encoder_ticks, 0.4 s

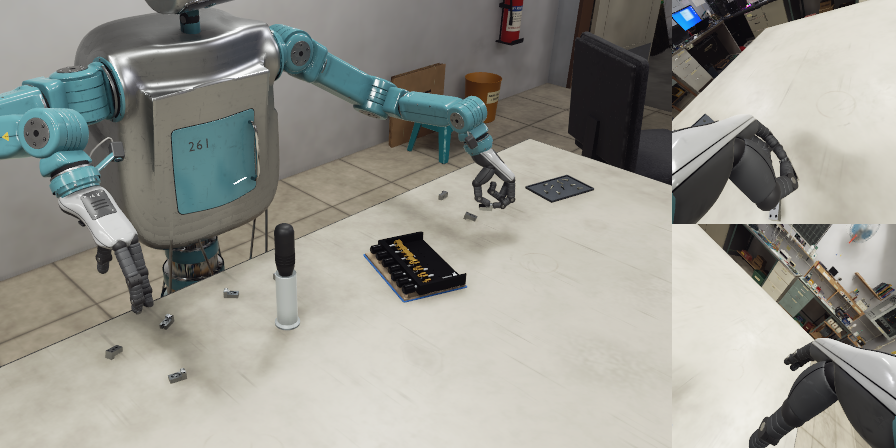R joints 106 81 -84 112 76 -70 34, 507 -396 268, 0 0 -100, 100 0 0, 96, tips 15 -12 123, 21 106 124, 4 106 125. L joints 10 57 6 97 46 -75 60, 473 508 55, 5 -34 -94, -62 -74 24, 0, tips 18 -37 106, 19 -57 107, 6 -45 63. Torso joints 256. Base. Camera 1331 -744 823, -65 59 -48, 67 74 0
3257,2966,1095,3327,2910,1251,2435,96,15,-12,123,21,106,124,4,106,125,2157,2695,2119,3155,2570,1194,2731,0,18,-37,106,19,-57,107,6,-45,63,256,0,0,2048

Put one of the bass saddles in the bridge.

3257,2966,1095,3327,2911,1251,2434,96,15,-12,123,21,106,124,4,106,125,2270,2594,1985,3277,2413,1043,2963,0,18,-42,103,19,-53,105,6,-45,63,256,0,0,2048
